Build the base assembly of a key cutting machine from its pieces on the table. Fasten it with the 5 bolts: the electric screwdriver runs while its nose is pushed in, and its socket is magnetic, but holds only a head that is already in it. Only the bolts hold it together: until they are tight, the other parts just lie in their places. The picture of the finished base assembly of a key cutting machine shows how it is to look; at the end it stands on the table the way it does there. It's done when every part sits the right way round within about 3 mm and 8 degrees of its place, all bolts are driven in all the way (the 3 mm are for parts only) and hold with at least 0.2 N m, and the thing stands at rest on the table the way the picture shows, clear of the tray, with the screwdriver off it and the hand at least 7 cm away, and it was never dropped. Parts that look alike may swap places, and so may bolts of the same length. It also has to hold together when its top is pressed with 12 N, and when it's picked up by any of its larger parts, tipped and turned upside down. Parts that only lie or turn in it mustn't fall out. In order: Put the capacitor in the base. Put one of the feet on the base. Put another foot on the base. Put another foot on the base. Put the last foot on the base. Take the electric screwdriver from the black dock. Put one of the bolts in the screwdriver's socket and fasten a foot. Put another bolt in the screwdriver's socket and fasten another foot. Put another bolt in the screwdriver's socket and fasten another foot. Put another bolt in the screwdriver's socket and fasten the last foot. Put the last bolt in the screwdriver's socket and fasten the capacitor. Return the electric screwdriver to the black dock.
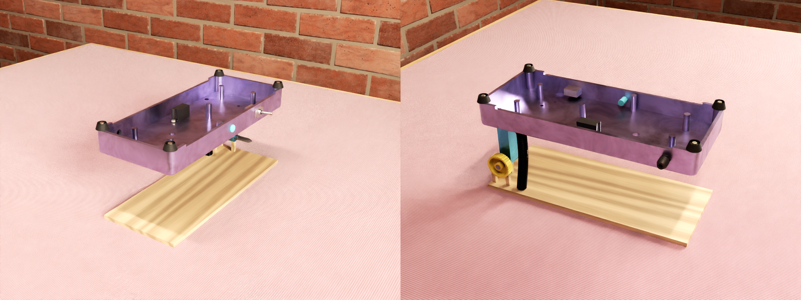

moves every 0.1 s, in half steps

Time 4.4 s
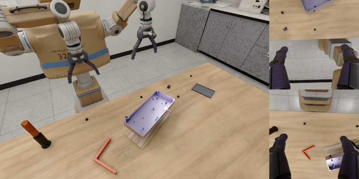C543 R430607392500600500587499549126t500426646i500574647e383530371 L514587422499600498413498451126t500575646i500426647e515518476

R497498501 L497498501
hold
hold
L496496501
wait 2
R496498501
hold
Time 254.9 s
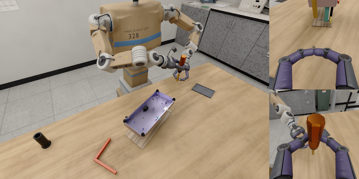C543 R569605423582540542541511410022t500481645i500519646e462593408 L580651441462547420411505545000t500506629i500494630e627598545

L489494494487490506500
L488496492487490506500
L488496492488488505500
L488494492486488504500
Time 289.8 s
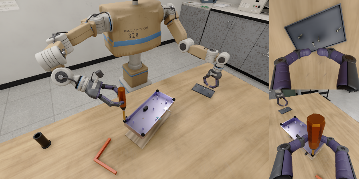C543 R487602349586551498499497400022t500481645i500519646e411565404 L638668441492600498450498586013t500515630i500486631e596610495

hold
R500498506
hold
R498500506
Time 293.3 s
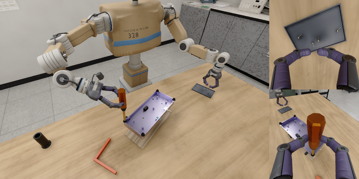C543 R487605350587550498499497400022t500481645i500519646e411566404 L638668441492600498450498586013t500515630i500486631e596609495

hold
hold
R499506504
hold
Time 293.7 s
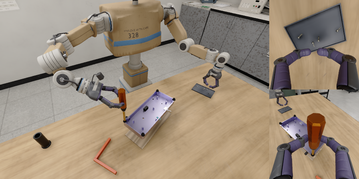C543 R487605350587550498499497400022t500481645i500519646e411566404 L638668441492600498450498586013t500515630i500486631e596609495

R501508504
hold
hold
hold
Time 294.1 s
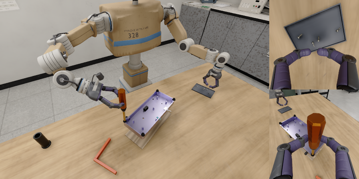C543 R487605350587550498499497400022t500481645i500519646e411567404 L638668441492600497450498586013t500515630i500486631e596609495

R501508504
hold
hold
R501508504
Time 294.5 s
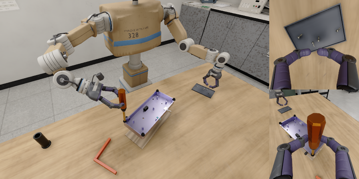C543 R487605350587550498499497400022t500481645i500519646e411567404 L638668441492600497450498586013t500515630i500486631e596609495

hold
R501510504
hold
hold
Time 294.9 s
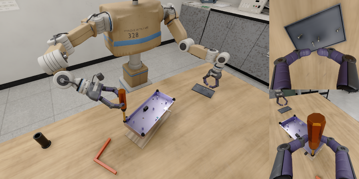C543 R487605350587550498499497400022t500481645i500519646e411567404 L638668441492600497450498586013t500515630i500486631e596609495

hold
R499510504
hold
hold
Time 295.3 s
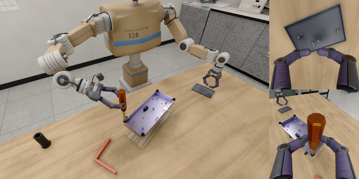C543 R487605349587550498499497400022t500481645i500519646e411567404 L638668441492600497450498586013t500515630i500486631e596609495

hold
R501510504
hold
hold
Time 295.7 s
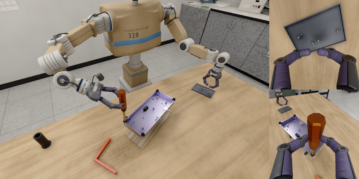C543 R487606349587550498499497400022t500481645i500519646e411567404 L638668441492600497450498586013t500515630i500486631e596609495

R498510506
hold
Rt500523490i500457475
Ri500459476
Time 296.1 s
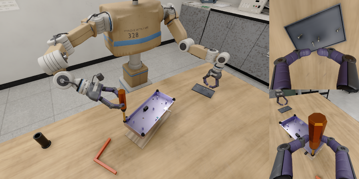C543 R487606350587550498500496400022t500482645i500520646e411567404 L638668441492600497450498586013t500515630i500486631e596609495

Rt500525488
hold
Ri500460477
hold
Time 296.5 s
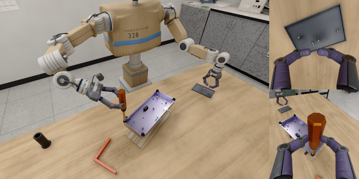C543 R487606350587550498499497400022t500481645i500520646e411567404 L638668441492600497450498586013t500515630i500486631e596609495

hold
hold
hold
R501506504
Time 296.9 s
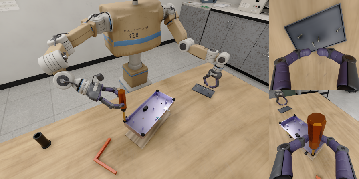C543 R487606350587550498499497400022t500481645i500520646e411567404 L638668441492600497450498586013t500515630i500486631e596609495

R501502504
R501494504
R501484504
R501476504
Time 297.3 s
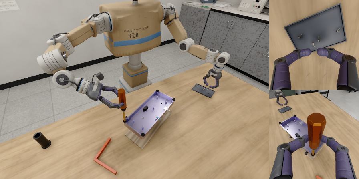C543 R487605349586551498499497400022t500481645i500520646e411566404 L638668441492600498450498586013t500515630i500486631e596609495

R501468504
R502458507
R502462507
R502472507
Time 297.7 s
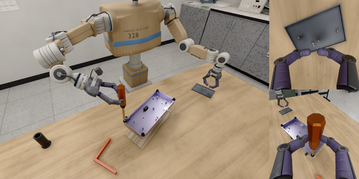C543 R487599349586551498499497400022t500481645i500520646e411563404 L638668441492600498450498586013t500515630i500486631e596610495

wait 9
Ri500460476
hold
hold
hold
hold
hold
hold
Rt500526488
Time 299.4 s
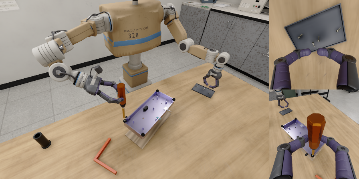C543 R487597349586551498499497400022t500481645i500520646e412562404 L638668441492600498450498586013t500515630i500486631e596610495

hold
hold
hold
hold
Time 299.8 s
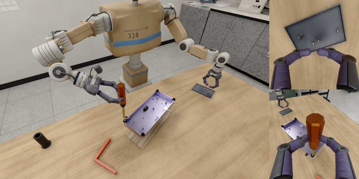C543 R487597349586551498499497400022t500481645i500519646e412562404 L638668441492600498450498586013t500515630i500486631e596610495

Ri500461477
hold
hold
hold
hold
hold
Rt500527487
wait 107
L499500504
L501508504
L501520503500502500500
L501528503
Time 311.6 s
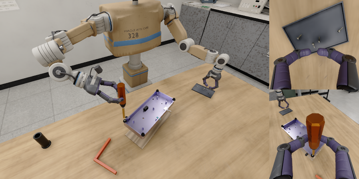C543 R487597349586551498499497400022t500481645i500519646e412562404 L638671441492600498450498587013t500515630i500486631e596609495

L499530502
Ri500461478 L499522502
L501510503
hold
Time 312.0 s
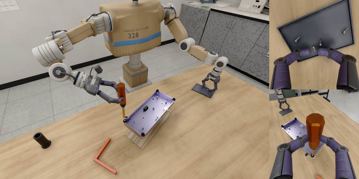C543 R487597349586551498499497400022t500481645i500519646e412562404 L639675441492600498450498587013t500515630i500486631e597608494

hold
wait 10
L499500504
L498506506
L498508506500498500500
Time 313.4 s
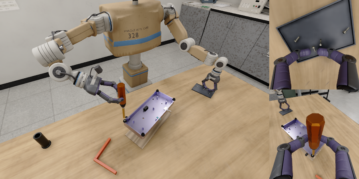C543 R487597349586551498499497400022t500481645i500519646e412562404 L639676441492600498450498587013t500515630i500486631e597608495

L498506506
hold
L499500504
Lt500501501
hold
Li500499501
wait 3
Lt500501502i500499502
hold
Lt500500502i500500502
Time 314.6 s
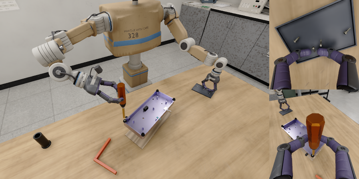C543 R487597350586551498499497400022t500481645i500519646e412562404 L639677441492600498450498586012t500515630i500487631e597608494

L498500506t500499500i500502500
L498500506t500496498i500505497
L498498506498498499500t500494497i500508495
hold
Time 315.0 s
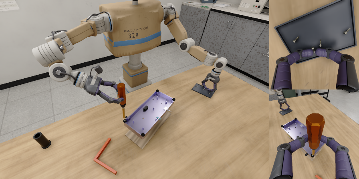C543 R487597349586551498499497400022t500481645i500519646e412562404 L639677441492600497449499586002t500510628i500492628e597608495

L499496504t500502501i500497502
L499500504
L499496504
hold
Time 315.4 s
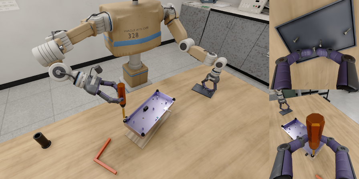C543 R487597349586551498499497400022t500481645i500519646e412562404 L638677441492600497449499586008t500513629i500488630e597609495

Lt500501501
Lt500500501
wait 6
L499500504500502500500
hold
L501498504t500498500i500502500
Li500502499
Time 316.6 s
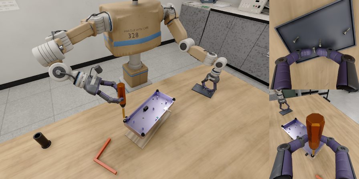C543 R487597349586551498499497400022t500481645i500519646e412562404 L638677441492600497450499586008t500512630i500488630e597609495

Lt500497498i500505497
Lt500496497i500508496
Lt500496498
L497498503t500501502i500498503
